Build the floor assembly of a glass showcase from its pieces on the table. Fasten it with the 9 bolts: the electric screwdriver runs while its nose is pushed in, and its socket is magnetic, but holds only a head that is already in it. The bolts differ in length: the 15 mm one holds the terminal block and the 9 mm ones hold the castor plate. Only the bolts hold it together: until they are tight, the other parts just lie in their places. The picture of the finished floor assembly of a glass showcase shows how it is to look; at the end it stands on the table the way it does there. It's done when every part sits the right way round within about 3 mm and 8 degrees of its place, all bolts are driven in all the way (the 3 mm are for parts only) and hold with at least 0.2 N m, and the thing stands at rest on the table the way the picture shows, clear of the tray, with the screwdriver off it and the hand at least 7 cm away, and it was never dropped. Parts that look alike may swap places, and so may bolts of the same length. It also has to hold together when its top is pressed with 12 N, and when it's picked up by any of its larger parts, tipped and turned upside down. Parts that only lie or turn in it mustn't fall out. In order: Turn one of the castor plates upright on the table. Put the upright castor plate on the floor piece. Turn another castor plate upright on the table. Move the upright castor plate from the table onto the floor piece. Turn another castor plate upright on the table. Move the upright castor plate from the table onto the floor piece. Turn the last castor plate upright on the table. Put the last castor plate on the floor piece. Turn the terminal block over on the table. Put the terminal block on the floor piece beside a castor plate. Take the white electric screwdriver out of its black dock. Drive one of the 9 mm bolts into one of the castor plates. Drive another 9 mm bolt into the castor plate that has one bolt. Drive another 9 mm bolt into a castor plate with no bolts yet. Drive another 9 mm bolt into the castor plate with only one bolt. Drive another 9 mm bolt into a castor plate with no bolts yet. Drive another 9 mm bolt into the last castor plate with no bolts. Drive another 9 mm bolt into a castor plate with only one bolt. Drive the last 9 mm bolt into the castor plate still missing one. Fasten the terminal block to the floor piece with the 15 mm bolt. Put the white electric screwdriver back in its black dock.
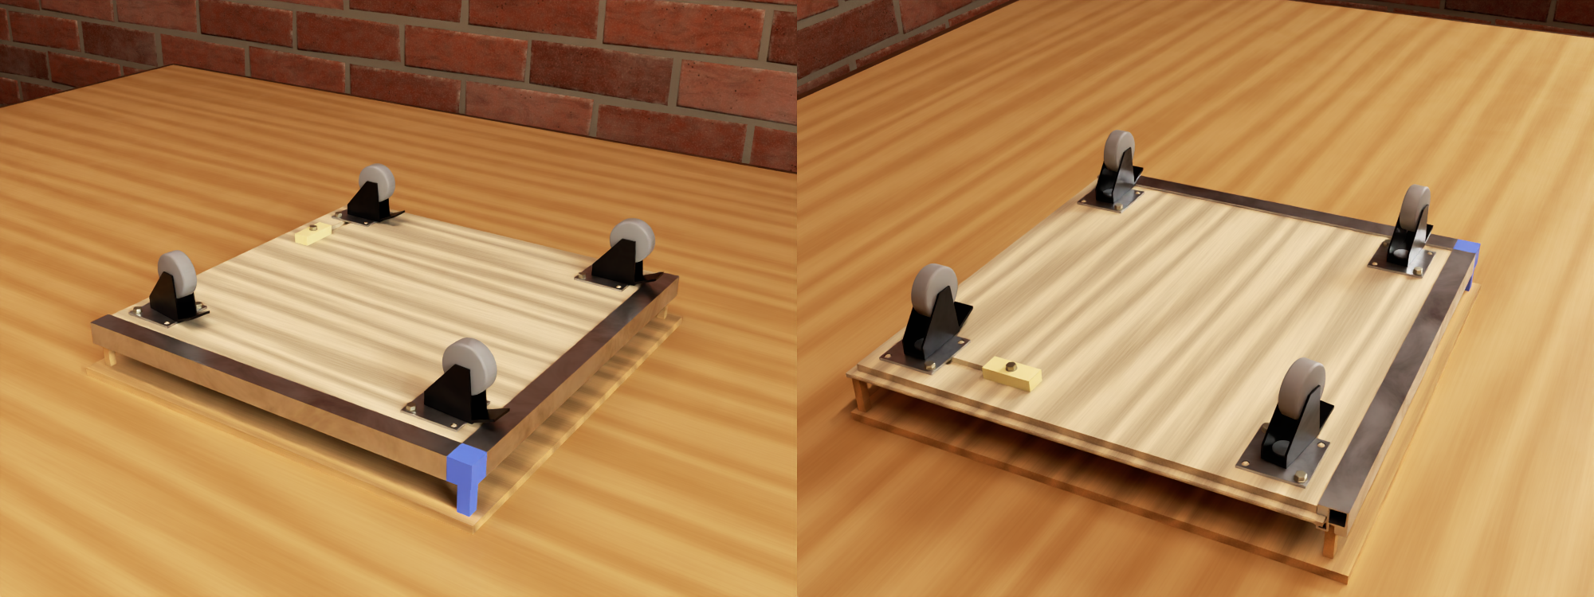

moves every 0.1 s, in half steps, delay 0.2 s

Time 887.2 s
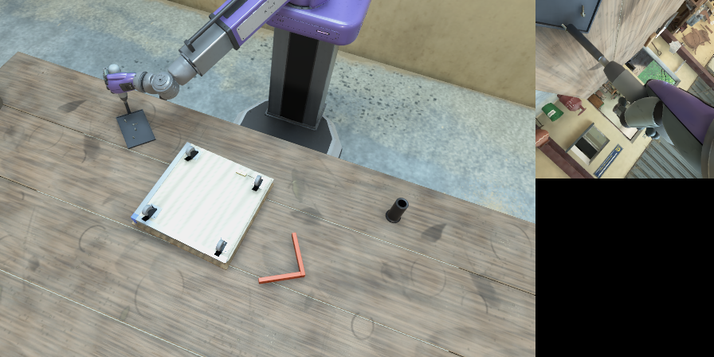C558 R386737498443505582420520443000t535565602i519532574m506529574r492526568l480527570e454716487

hold
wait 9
Rl503500481
hold
hold
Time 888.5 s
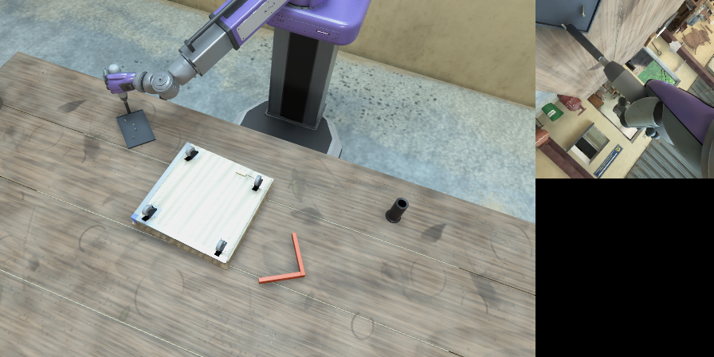C558 R386737498443505582420520443000t535565602i519532574m506529574r492526568l480527570e454716487

hold
Rl502500481
hold
Rt498502499
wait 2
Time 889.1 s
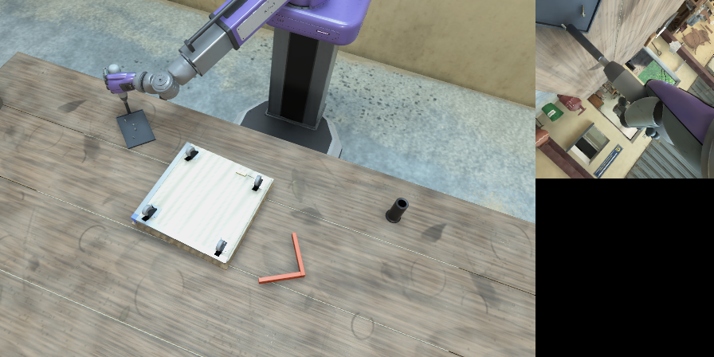C558 R386737498443505582420520443000t535565602i519532574m506529574r492526568l480527570e454716487

hold
Rt499502499
hold
Rr500503484
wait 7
R500500500
R500498500
R500496500
R500492502
R502490502
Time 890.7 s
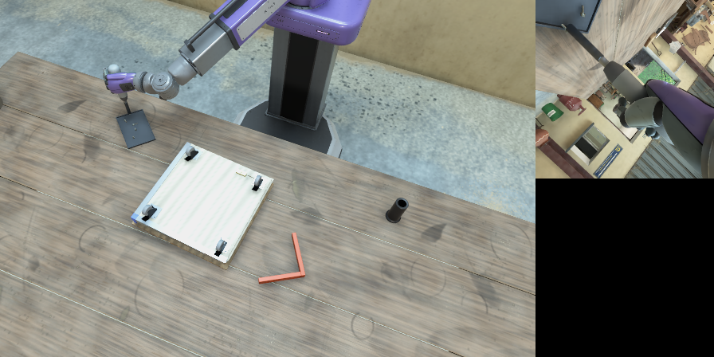C558 R386737497443505582420520443000t535565602i519532574m506529574r492526568l480527570e454716487

R502490504l503500481
R499492506
hold
hold
